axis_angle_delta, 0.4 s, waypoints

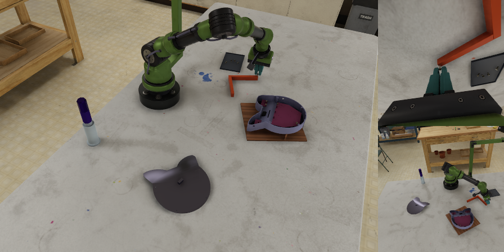R 326 314 41, -2 34 -94, -100 -5 0, 6. Camera 542 -841 811, -31 64 -70, 90 44 1

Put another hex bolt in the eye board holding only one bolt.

position: 0.0 0.0 1.1; gripper: 0.4
